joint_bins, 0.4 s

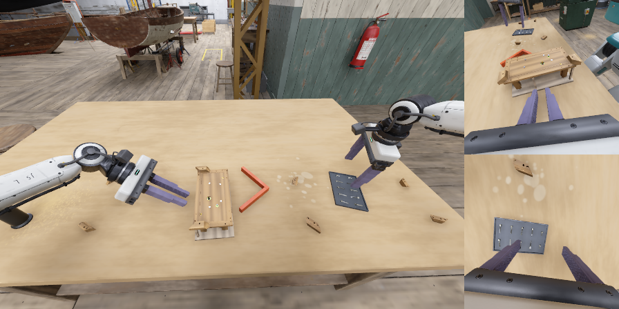R joints 109 60 -124 82 -84 66 -54, 532 -446 811, 15 -4 -99, 95 -28 15, 110. L joints 61 59 -76 95 -56 60 -76, 441 140 803, -7 -76 -64, -100 9 0, 20. Torso joints 281. Base. Camera 153 -3 1255, 73 -2 -68, -3 -100 0

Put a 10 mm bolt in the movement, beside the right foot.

128 128 128 128 128 128 128 76 128 128 128 128 128 128 128 41 128 128 128 128
